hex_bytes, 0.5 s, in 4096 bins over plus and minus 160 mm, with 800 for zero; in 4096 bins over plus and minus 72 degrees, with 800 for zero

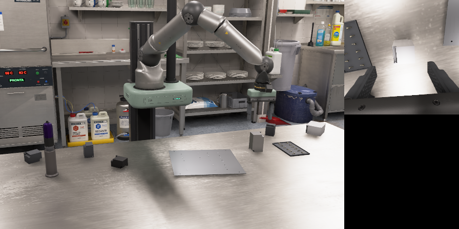R 384 440 1452, 0 100 0, -99 0 -15, 83. Base. Camera 595, 0 29 96, 100 -2 0

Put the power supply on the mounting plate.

8278119038026D38016B0800800800
